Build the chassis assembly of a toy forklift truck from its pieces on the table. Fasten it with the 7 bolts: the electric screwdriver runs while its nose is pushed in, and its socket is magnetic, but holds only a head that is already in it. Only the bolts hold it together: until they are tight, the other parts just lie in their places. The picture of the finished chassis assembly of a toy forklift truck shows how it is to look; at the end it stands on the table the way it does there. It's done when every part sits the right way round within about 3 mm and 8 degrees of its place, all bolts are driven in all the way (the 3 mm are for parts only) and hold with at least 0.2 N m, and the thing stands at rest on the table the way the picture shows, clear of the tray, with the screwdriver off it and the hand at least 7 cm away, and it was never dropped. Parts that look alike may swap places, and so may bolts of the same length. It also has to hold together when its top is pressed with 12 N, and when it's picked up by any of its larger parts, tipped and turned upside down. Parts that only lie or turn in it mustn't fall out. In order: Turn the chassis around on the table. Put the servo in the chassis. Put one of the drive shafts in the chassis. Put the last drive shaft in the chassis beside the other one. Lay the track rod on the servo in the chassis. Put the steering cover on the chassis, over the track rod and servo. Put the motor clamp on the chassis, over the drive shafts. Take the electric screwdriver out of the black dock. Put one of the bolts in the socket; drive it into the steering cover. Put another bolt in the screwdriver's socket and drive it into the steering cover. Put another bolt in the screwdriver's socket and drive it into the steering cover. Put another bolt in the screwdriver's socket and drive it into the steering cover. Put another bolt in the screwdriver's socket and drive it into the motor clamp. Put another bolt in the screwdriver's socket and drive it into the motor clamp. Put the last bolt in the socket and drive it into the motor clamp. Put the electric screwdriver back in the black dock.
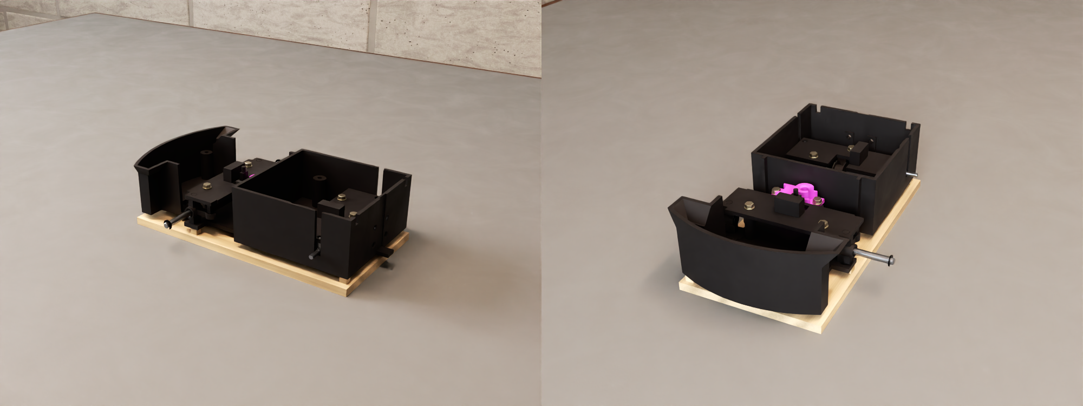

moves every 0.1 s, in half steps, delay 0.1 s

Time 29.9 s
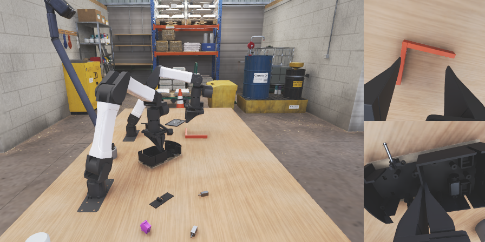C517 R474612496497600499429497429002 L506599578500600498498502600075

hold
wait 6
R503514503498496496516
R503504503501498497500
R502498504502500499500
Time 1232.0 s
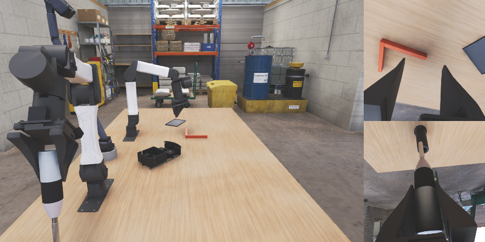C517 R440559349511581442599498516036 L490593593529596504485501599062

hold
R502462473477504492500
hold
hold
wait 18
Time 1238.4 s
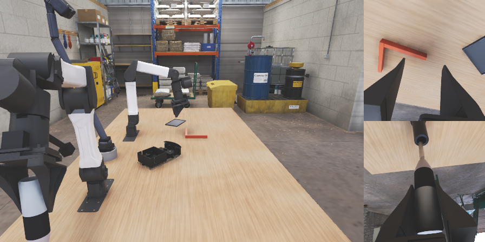C517 R443563333513583446598496517036 L490593593529596504485501599062

R515460483483496490500
R510460483482498493500
R506460482482498494500
R503460481481500497500
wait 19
R503462481
R503474477486500497500
R505490472490500498500
R506498469493500499500
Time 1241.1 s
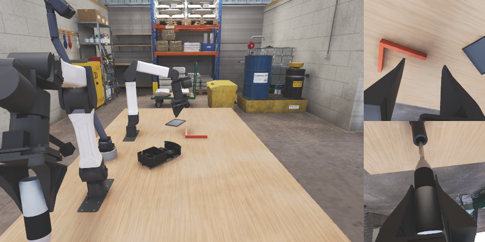C517 R443563333513583446598495517036 L490593593529596504485501599062

R507506466
R509508466496500500500
R507506466495500498500
R507504466495500498500
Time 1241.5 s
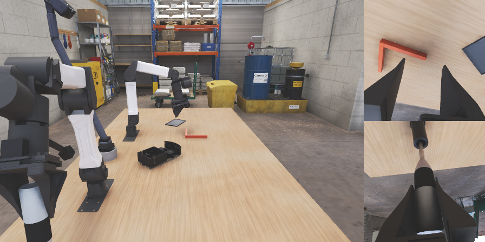C517 R443566332513585449598495517036 L490593593529596504485501599062

R506504467493500499500
R506498469
hold
R505486472488500498500
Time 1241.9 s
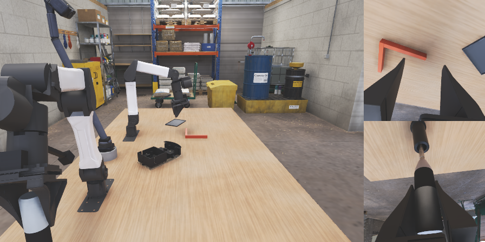C517 R443569331513587452598495517036 L490593593529596504485501599062

hold
hold
hold
hold
hold
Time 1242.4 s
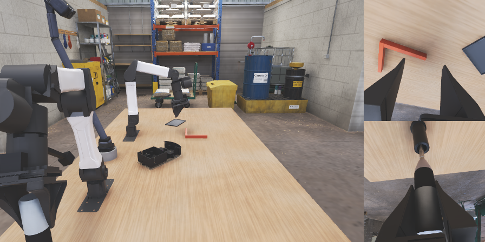C517 R443570331512587452598495517036 L490593593529596504485501599062

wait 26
R506482478490500498500
R507482486496502502500
R509486485499502503500
R512490477502502504500
R513496470503502503500
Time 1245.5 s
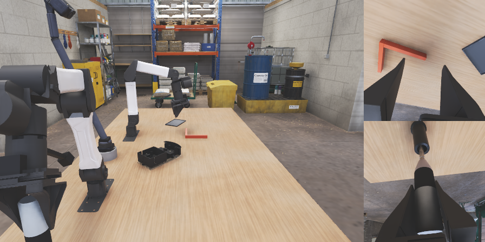C517 R444570330512588454598496517036 L490593593529596504485501599062

R513504464503502503500
R511512465503504503500
R509520475504504505500
R508526483506504504500
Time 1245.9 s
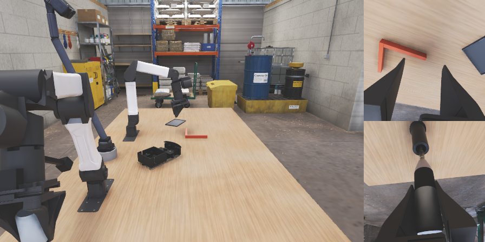C517 R445573327511590459598496517036 L490593593529596504485501599062

R507534495509502505500
R506534498509502505500
R506528498
R504524498
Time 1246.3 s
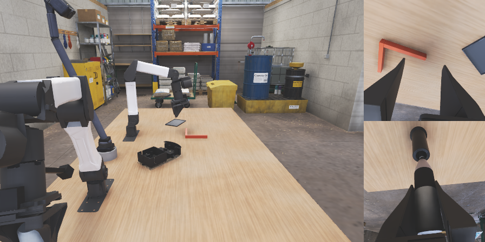C517 R445578326510592463599496517036 L490593593529596504485501599062

hold
R504510494
hold
hold
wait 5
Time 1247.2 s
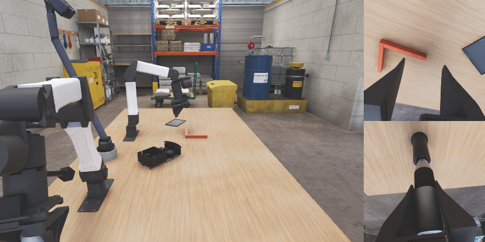C517 R445580327509594466599497517036 L489593593529596504485501599062

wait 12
R503496486494502502500
R500480478486502502500
R496468471478502500500
R495464467477504501500
R496464465
R496464465477504501500
R498466470
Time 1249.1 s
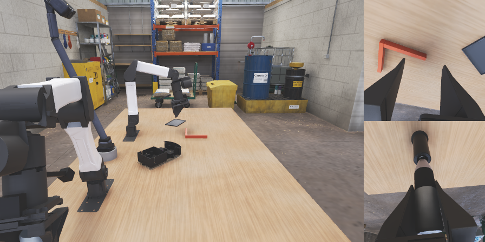C517 R445580326508593465599497516036 L489593593529596504485501599062

R501468478482502499500
R505470485485500495500
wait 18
R505472485
R506484482490500498500
R506498478495500498500
R506506478496500500500
R506512478497500499500
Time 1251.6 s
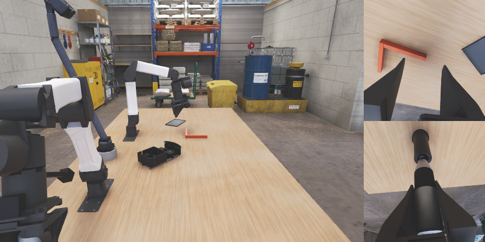C517 R445580326508593464599497516036 L489593593529596504485501599062

R506512478497500499500
R506510478497500499500
R507508480497500499500
R507508480497500499500
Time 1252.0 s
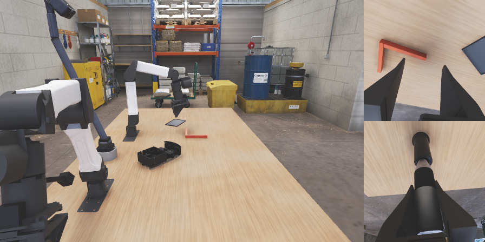C517 R445583326508594467599498516036 L489593593529596504485501599062

R504510479497500499500
R504510479498500501500
R501508478
hold
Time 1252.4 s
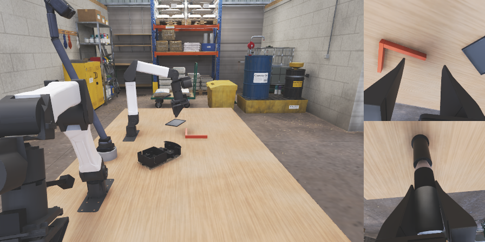C517 R445585326508595469599497516036 L489593593529596504485501599062

R501504478
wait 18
R501502482496500500526
R501498491
R498494496498500501500
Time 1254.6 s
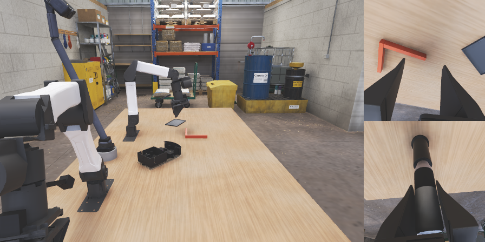C517 R445585325508595469599497516049 L489593593529596504485501599062

R499494498
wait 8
R497486499493500499500
R497480503488500498500
R495480515
R495480530487502499500
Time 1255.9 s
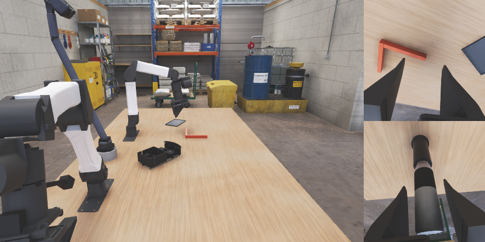C517 R445585326508595469599497516062 L489593593529596504485501599062

R494478548487502499500
R493478560487502499500
R490480567489502500500
R488484568
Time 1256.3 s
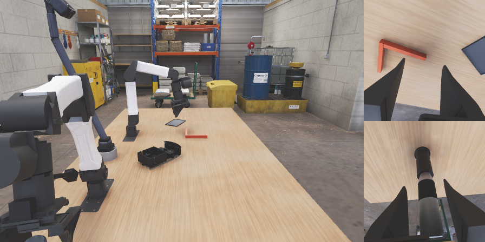C517 R444585336508595469599497516062 L489593593529596504485501599062

R488488559492504501500
R491492545
R495492524
hold
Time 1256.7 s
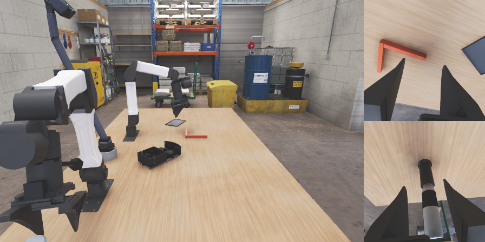C517 R442585345508595469599497516062 L489593593529596504485501599062

hold
R500492496
hold
R501490497492502501500
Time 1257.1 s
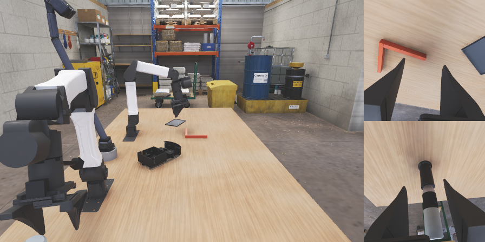C517 R442585346508595469599497516062 L489593593529596504485501599062

hold
R500488496
hold
hold
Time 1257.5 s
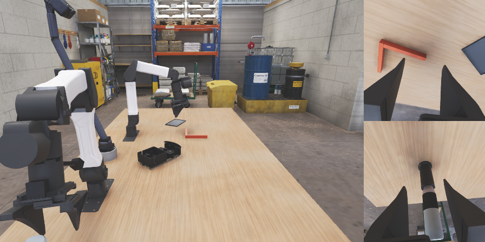C517 R442585346508595469599497516062 L489593593529596504485501599062

hold
hold
hold
hold
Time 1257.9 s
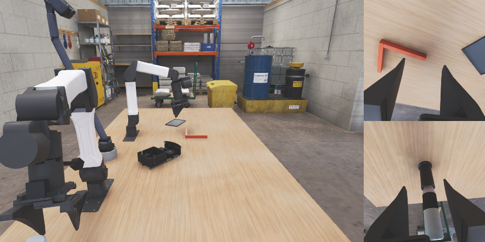C517 R442585346508595469599497516062 L489593593529596504485501599062

done
